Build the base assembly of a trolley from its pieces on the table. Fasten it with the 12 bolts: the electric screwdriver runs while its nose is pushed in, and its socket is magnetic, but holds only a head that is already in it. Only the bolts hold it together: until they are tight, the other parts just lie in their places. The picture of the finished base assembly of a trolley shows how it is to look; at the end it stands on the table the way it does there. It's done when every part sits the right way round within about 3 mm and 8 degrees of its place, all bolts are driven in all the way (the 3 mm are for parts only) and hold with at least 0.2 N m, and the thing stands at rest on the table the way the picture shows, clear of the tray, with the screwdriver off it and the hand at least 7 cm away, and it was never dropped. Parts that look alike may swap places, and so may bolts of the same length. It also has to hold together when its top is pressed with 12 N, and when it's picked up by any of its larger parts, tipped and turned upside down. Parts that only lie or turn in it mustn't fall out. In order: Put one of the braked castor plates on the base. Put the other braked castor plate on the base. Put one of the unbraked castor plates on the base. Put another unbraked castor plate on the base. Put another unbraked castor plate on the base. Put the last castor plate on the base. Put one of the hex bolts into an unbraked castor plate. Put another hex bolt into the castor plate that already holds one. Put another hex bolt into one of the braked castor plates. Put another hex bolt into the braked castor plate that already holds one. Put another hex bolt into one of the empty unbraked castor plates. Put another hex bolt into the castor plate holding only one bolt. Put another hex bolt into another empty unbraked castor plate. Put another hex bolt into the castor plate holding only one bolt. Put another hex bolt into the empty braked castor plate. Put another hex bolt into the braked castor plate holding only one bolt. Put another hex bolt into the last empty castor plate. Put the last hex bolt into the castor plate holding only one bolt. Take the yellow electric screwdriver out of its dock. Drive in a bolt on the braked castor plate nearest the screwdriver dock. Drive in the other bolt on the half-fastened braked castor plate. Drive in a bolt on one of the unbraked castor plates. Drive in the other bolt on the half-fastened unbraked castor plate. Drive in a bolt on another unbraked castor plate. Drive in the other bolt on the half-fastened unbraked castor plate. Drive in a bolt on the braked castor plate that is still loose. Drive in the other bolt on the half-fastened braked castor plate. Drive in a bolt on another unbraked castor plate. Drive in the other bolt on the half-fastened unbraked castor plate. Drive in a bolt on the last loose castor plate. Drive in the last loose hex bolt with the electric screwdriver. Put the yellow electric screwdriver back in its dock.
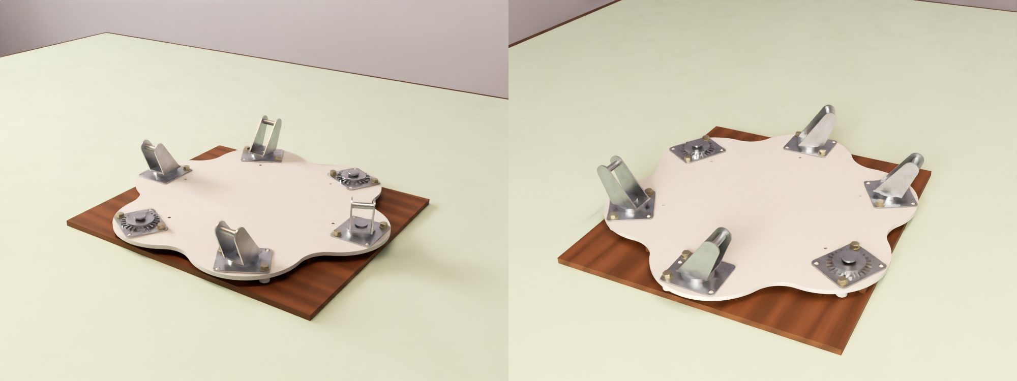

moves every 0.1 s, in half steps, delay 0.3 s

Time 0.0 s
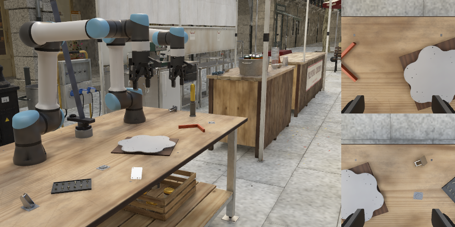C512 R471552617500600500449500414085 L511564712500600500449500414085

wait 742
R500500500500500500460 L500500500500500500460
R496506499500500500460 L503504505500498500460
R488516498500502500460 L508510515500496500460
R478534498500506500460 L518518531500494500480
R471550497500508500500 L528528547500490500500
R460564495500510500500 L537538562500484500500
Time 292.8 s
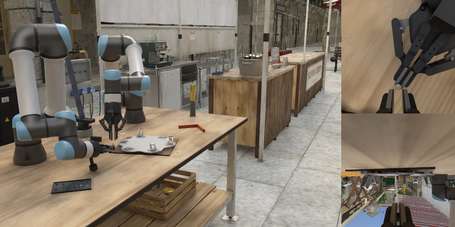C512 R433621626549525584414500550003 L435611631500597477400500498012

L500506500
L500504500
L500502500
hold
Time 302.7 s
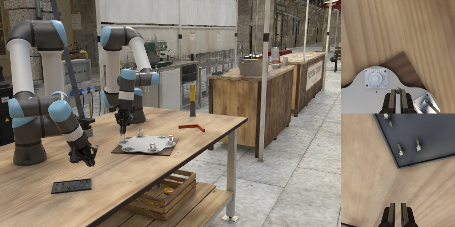C512 R417625585522590536403519513008 L440614673487598486429500570006

R490514455467486514500 L509530555500530503500
R495516472480492509500 L504534532502518501500
R497514487491496505500 L500534513500508500500
L499528504
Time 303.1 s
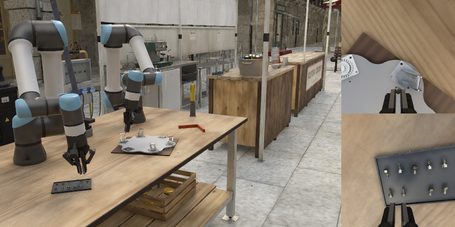C512 R412627570505600506400505491008 L443618691480598491459501591006

R500502500 L499518502
L500508500
hold
hold
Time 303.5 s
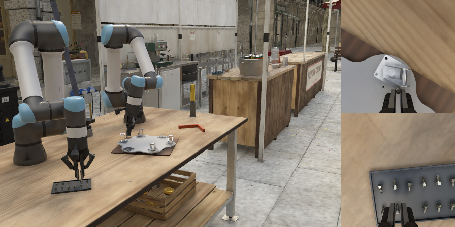C512 R411629566500600497401499487008 L444625696479597493467500594006

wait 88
R500504500 L500502500
R500510500 L501506498
R500514500 L501508498
R499516502 L503510500
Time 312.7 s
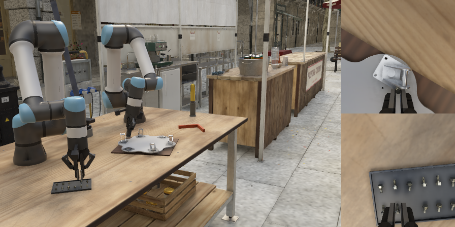C512 R412629566500600496401499487008 L444626696479597492467500594006

R499516502 L502508501
R502516501 L500506500
R502512501
R500508500 L500504500
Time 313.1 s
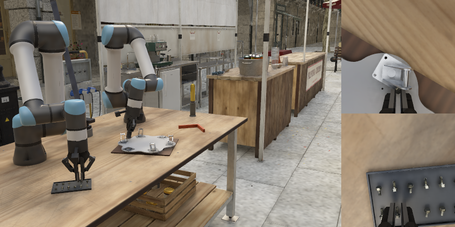C512 R411633567500600497401499487008 L444628696479597493467500594006

L499504502
hold
L500502500
R499500502
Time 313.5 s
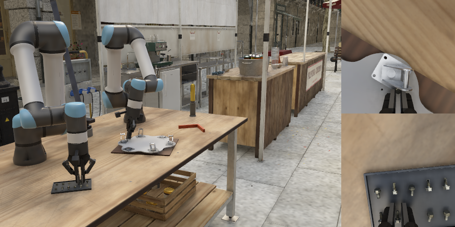C512 R411635567500600497401499487008 L444629696479597492467500594006

hold
R500500500
hold
hold
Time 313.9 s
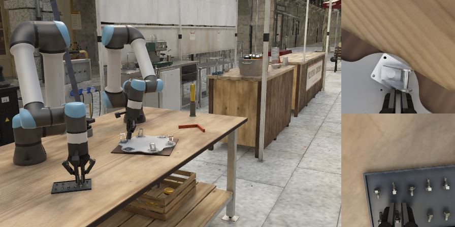C512 R411635567500600496401499487008 L444630696479597492467500594006

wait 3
R500502500
hold
hold
R501500498
hold
R500500500
hold
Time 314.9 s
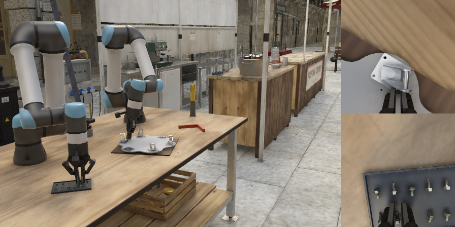C512 R411635567500600496401499487008 L444630696479597492467500594006

R500500500500500500492
hold
hold
hold
hold
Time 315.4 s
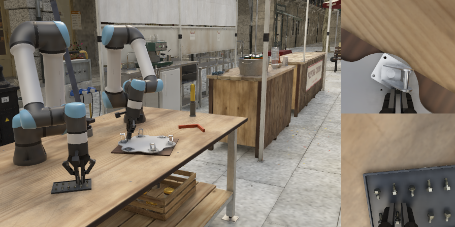C512 R411635567500600496401499487008 L444630696479597492467500594006

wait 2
R500498500
R502494501
R500486500
R498478499
R500478500
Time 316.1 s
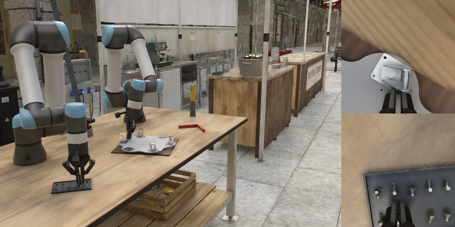C512 R411635567500600496401499487003 L444630696479597492467500594006

R501482498
R501490498
hold
hold
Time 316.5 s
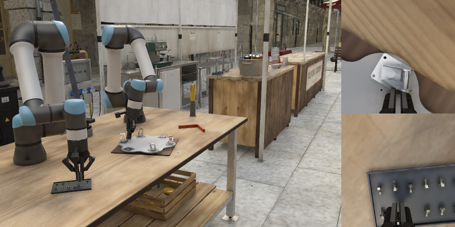C512 R412631567500600496401500487003 L444630696479597492467500594006

hold
hold
hold
hold
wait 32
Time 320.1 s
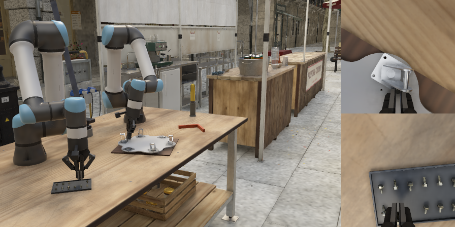C512 R412630567500600496401499487003 L444630696479597492467500594006

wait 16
R500498503
R502494507503500497500
R504488514507504495500
R508484528516510493500 L500502500
R514484546529514487500 L500504500
R521490562538518482500 L500504500
R525492573545522480500 L500504500
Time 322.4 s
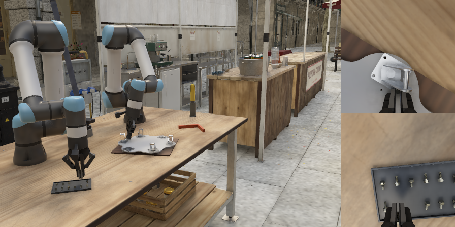C512 R412629568502600499401502488003 L444630696479597492467500594006

R527490580552524481500
R528490578554524482500
R530492580555522484500
R529494581557520485500 L500502500501500498514
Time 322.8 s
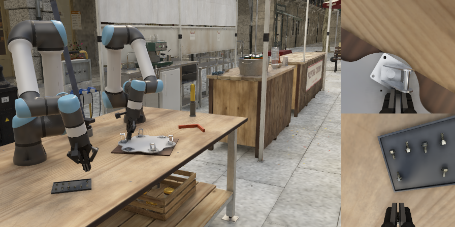C512 R417626581515596523401514504003 L444630696479597492467500594006

R527492583560518487500 L500502500501500498506
R526492581560518490500 L500500500
R526492581560516490500
R526492581559514492500 L500498500
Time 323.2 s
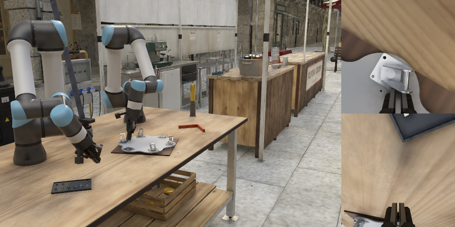C512 R423624599532578554406520528003 L444631696479598493467500594014

R524490572554510495500 L502494501
R521492559545508496500 L504486501
R515494541532506496500 L507472501
R509498523521502497500 L507460498
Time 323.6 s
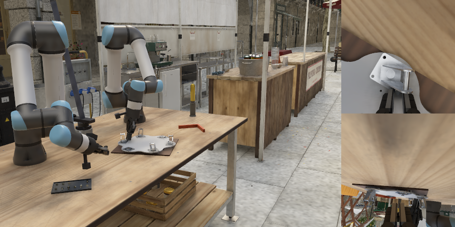C512 R429623617544547577411510545003 L444630696480598493467500594012

R505500509511500499500 L507454488
L506456474502496501500
L500462450502492501500
L495470431500490500500
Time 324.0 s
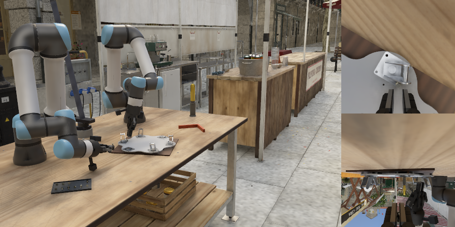C512 R433621626549525584413500550003 L445625696480598493467500594012

L491474417500488500500
L490476409500486500500
R500500500 L490482406500486500500
L488486404499486502500
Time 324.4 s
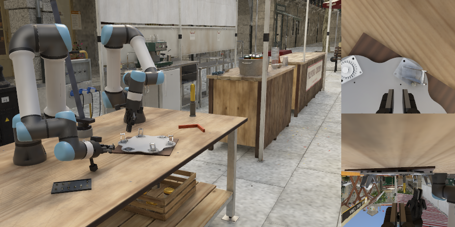C512 R433621626549524584413500550003 L445616686480598492462500593012

L483482408497486500500
L482478409497486500500
L485480409497486500500
L487486406499486502500
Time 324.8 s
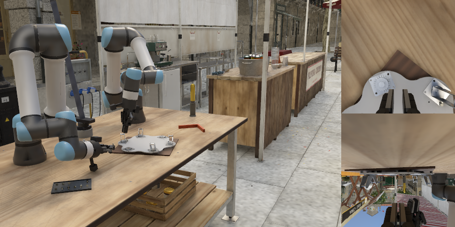C512 R433621626549524584413500550003 L443612665481598491453499588012

L487490409499486502500
L490498421497488500500
L493504440497490500500
L496510461
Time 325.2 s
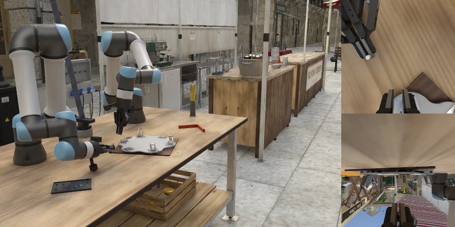C512 R433621626549524584413500550003 L439608645482598489443499582012

L497514479497496500500
L498514493
L500508500
hold
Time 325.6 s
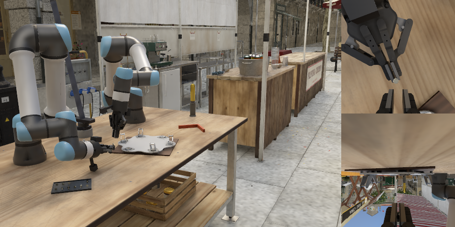C512 R433621626549524584413500550003 L437608632483598487438499578012

L500500500
hold
hold
hold
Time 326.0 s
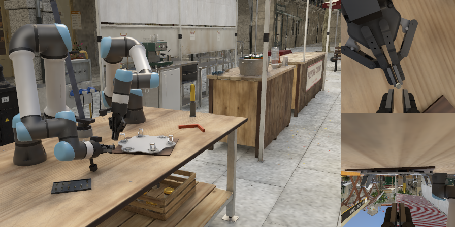C512 R433621626549524584413500550003 L437610631483598486437500578012

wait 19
L500504500
L498510499
L498516499
L497518500
L500514500
L500510500
